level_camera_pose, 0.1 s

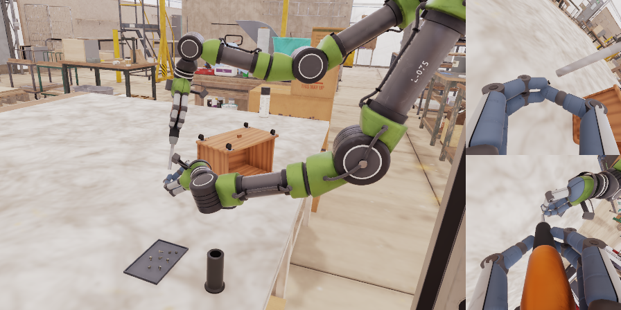R -163 276 969, -10 86 -50, 34 -45 -83, 19, tips 0 -19 144, 12 19 145, -12 15 146. L -164 419 895, -67 41 62, 42 -48 77, 0, tips 0 4 128, 12 -3 130, -12 -4 131. Base. Camera 565, 1 35 94, 100 -4 0
R459569492490586450534455417019t500500500i500500500m500500500 L459605474433541562542452577000t500500500i500500500m500500500 B500500500

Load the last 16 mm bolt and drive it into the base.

R460570492490586450531455416004t500518493i500485493m500486495 Lm500501499
